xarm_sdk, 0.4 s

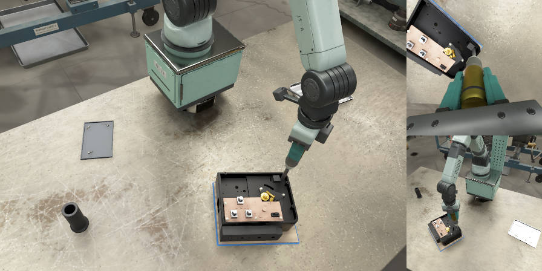R 477 -17 233, 3 9 -100, -34 94 8, 33. Camera 662 -489 829, -46 40 -80, 57 82 8
arm.set_servo_cartesian([477.3, -17.2, 232.8, 175.7, 3.2, -160.2])
arm.set_gripper_position(301)

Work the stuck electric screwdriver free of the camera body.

arm.set_servo_cartesian([478.9, -15.8, 231.9, 175.8, 1.7, -160.3])
arm.set_gripper_position(7)
